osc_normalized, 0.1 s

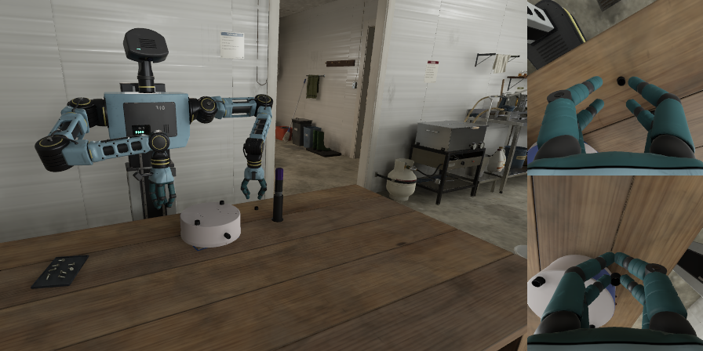R 389 -17 891, 3 -3 -100, -95 -31 -2, 0, tips 19 -7 130, 19 6 130, -19 15 131, -19 -13 131. L 290 377 831, -10 5 -99, 44 90 0, 33, tips 19 25 132, 19 -24 131, -19 -24 131, -19 25 131. Base. Camera 1442 -149 1320, -85 42 -30, 44 90 2

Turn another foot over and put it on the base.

[0.037, 0.055, 0.011, -0.027, -0.010, 0.217, 1.00, 0.000, 0.000, 0.000, 0.000, 0.000, 0.000, 0.000, 0.000, 0.000, 0.000, 0.000, 0.000, -0.003, 0.019, -0.044, -0.004, -0.009, -0.015, 0.39, 0.000, 0.000, 0.000, 0.000, 0.000, 0.000, 0.000, 0.000, 0.000, 0.000, 0.000, 0.000, 0.000, 0.000, 0.000]
